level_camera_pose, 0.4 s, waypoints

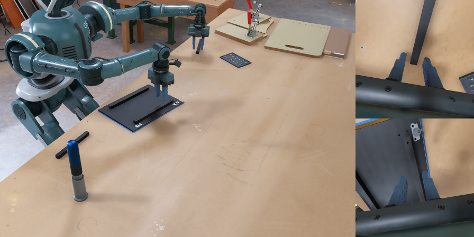R -54 917 1470, 0 100 0, 74 0 -67, 30. L 130 957 2048, -1 100 -1, 99 1 -16, 34. Base. Camera 991, 1 58 82, 100 -2 0
R486729618500600500574500433030 L533739762499600499599501484034 B500500500

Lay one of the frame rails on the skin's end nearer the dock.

R487729618 L533744763500600500599500484034
